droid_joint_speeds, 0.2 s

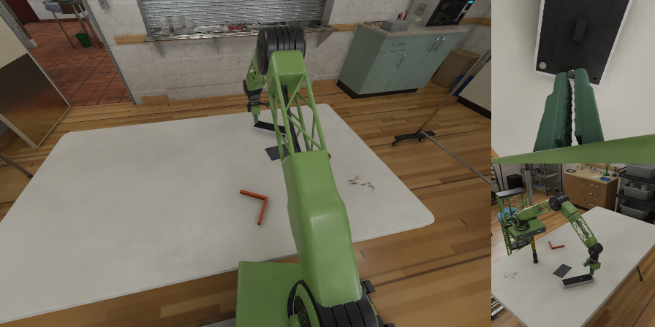R joints -12 55 77 -11 48 99, 1008 162 45, 2 -13 -99, -99 -16 0, 6. Torso joints 587. Base. Head 2 48. Camera 19 197 747, 67 2 -74, 3 -100 0

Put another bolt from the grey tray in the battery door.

[0.00, 0.02, 0.02, 0.00, -0.04, 0.01, 1.00, 0.000, 0.000, 0.000, 0.00, 0.00, 0.00]
